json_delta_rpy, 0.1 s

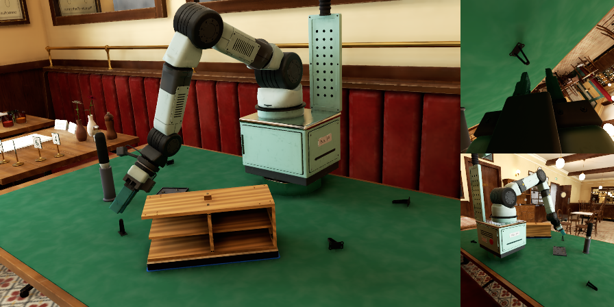R 547 -191 81, 65 -24 -72, 67 63 40, 32. Camera 1178 846 573, -69 -66 -30, -67 74 -8

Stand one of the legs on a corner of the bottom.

{"arm": {"position": {"x": -0.6, "y": 0.3, "z": -1.0}, "rotation": {"roll": 4.0, "pitch": 3.3, "yaw": -4.2}}}
